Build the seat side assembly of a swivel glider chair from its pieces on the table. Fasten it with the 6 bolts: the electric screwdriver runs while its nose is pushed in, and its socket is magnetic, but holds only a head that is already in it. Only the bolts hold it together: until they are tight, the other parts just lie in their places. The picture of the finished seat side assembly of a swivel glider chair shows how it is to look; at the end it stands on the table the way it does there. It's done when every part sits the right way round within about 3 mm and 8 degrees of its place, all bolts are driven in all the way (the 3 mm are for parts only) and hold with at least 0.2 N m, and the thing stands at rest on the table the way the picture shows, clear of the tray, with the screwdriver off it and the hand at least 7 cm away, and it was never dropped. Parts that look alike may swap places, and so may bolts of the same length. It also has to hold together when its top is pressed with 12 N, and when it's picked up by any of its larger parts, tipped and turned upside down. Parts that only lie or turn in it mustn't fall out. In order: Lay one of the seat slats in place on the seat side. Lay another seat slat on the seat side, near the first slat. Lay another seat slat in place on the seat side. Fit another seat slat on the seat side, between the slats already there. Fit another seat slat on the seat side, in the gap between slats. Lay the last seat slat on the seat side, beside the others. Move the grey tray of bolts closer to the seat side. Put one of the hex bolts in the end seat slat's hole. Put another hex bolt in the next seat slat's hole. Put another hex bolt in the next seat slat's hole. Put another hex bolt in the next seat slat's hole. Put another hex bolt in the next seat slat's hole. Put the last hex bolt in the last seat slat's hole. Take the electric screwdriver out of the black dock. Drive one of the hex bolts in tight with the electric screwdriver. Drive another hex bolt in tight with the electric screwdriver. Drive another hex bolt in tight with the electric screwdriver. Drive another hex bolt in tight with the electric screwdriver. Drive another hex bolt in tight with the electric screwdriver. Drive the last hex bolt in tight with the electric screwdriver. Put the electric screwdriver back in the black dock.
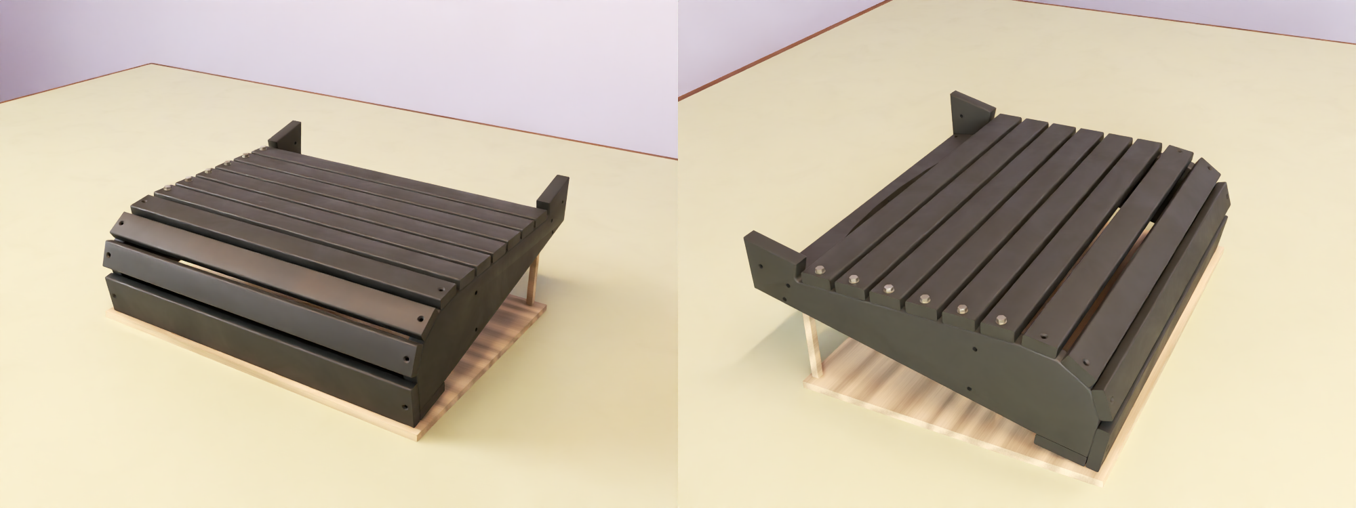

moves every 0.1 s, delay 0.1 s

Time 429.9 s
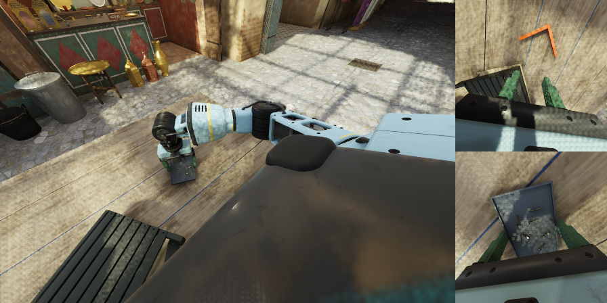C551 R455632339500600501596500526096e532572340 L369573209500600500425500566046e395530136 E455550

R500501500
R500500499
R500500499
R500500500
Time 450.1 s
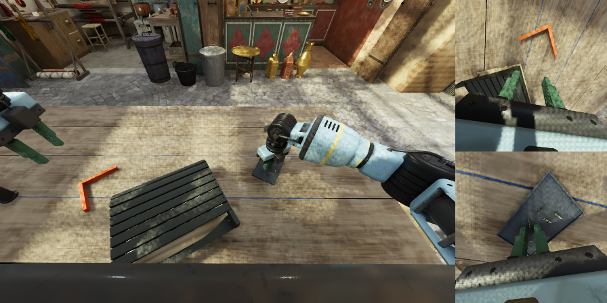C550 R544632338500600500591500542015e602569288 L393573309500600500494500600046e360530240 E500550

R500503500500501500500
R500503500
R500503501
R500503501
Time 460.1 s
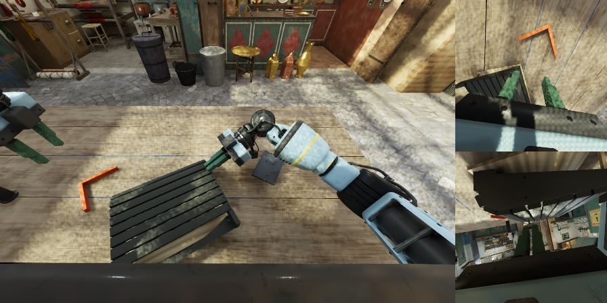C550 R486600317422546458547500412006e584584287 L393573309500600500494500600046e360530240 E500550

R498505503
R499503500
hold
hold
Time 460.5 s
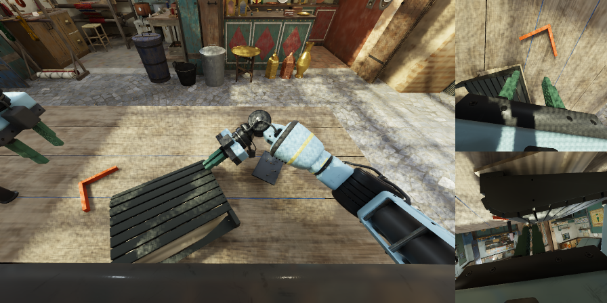C550 R484602319422547459547500412006e582584288 L393573309500600500494500600046e360530240 E500550

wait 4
R500501501
R501503501
R501503501
R500504500
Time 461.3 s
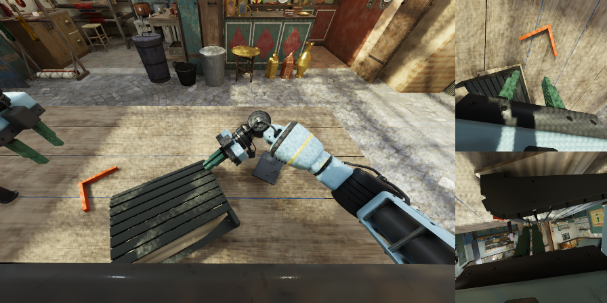C550 R484603319422546459547500412006e582584288 L393573309500600500494500600046e360530240 E500550

R500504500
R500504500
R500500500
hold
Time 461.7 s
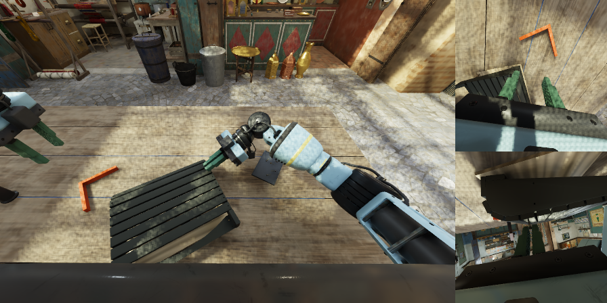C550 R484604319422546459547500412006e582584288 L393573310500600501494499600046e360530241 E500550

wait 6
R500501500
hold
R499502500
hold
R499502499
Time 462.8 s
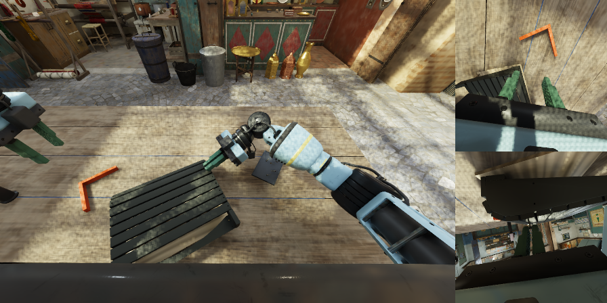C550 R484604319422546459547500412006e582584288 L393573310500600500494500600046e360530240 E500550

hold
R500500500498500503500
R501500501496500508500
R502500501495500511500
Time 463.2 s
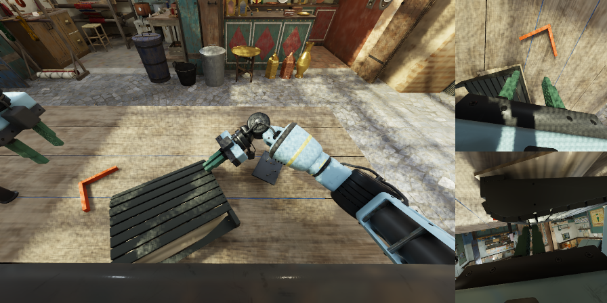C550 R484604319421545458547500412006e581585287 L393573310500600500494500600046e360530240 E500550

R503500502494500512500
R503500502494500512500
R502500501494500511500
R502500500496500507500
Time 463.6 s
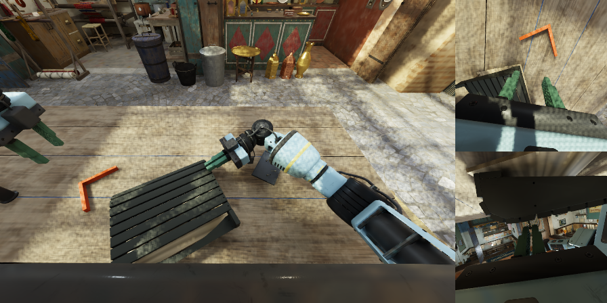C550 R485604319415527455547500412006e580590284 L393573309500600500494500600046e360530240 E500550

hold
hold
hold
hold
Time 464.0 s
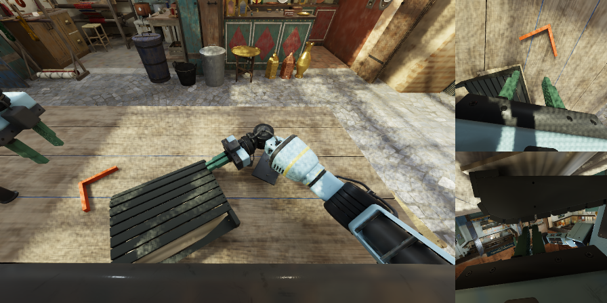C550 R485604319413520454547500412006e579592283 L393573309500600500494500600046e360530240 E500550

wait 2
R500501500500500501500
R500502500
R500502500499500501500
R500502500
R500503500
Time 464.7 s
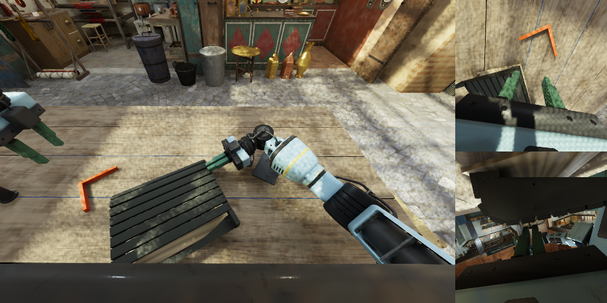C550 R485605319413519454547500412006e579593282 L393573309500600500494500600046e360530240 E500550

R500503500
R500503499
R500504499
R500505500
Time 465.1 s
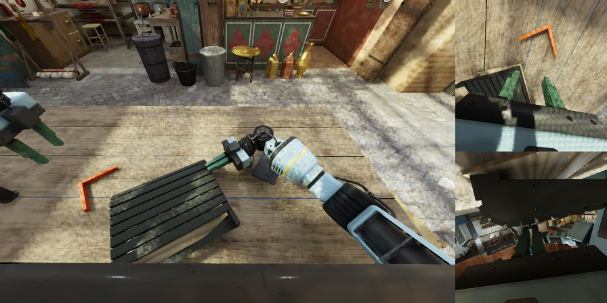C550 R485605319413518454547500412006e578593282 L393573310500600500494500600046e360530240 E500550

R500500500
hold
hold
hold
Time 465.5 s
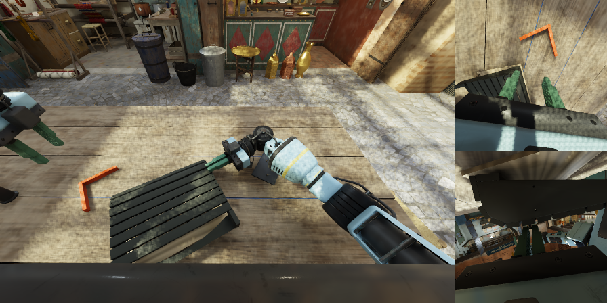C550 R485605319413518454547500412006e578593282 L393573309500600500494500600046e360530240 E500550

hold
hold
R501500500500500500514
R501500500500500500505
R500500500
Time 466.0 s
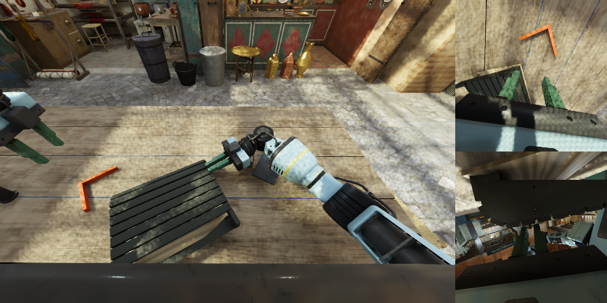C550 R486605319413519454547500412018e578593282 L393573309500600500494500600046e360530240 E500550

hold
hold
hold
hold
